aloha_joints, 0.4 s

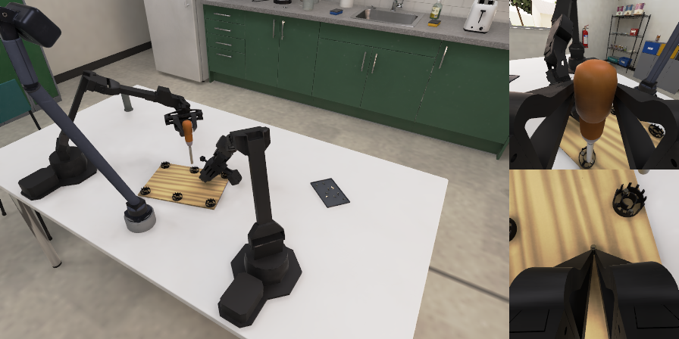R joints 52 20 110 44 34 100, 284 -58 782, -7 53 -85, 99 14 0, 2. L joints 37 32 82 83 90 66, 318 23 964, -63 -76 -12, -77 64 1, 37. Camera -491 -757 1633, 68 40 -62, 52 -86 0
[0.645, 0.560, 1.427, 1.440, 1.566, 1.159, 0.55, 0.906, 0.350, 1.927, 0.760, 0.589, 1.751, 0.03]

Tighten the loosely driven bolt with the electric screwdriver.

[0.637, 0.551, 1.458, 1.435, 1.569, 1.132, 0.49, 0.906, 0.350, 1.927, 0.760, 0.589, 1.751, 0.00]
